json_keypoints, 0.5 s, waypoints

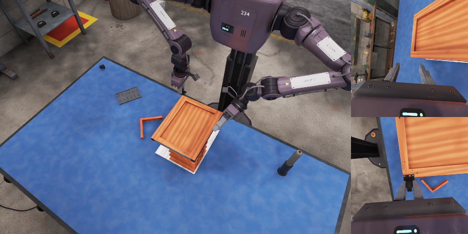R 373 -139 244, -1 -1 -100, 100 4 -1, 17. L 510 135 294, 73 -31 -61, -65 -3 -76, 53. Base. Camera 1048 315 1186, -45 -34 -83, -55 83 -4
{"right": {"points": [374.0, -138.5, 364.5, 355.1, -139.9, 244.6, 391.8, -138.3, 244.4]}, "left": {"points": [422.6, 172.4, 367.3, 486.3, 134.3, 266.1, 533.9, 136.7, 321.8]}, "base": [0.0, 0.0, 0.000]}

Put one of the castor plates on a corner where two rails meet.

{"right": {"points": [374.9, -140.2, 328.5, 364.3, -141.2, 208.5, 384.7, -140.3, 208.4]}, "left": {"points": [422.3, 172.5, 367.6, 486.0, 134.5, 266.4, 533.6, 136.7, 322.1]}, "base": [-0.1, 0.6, 0.000]}
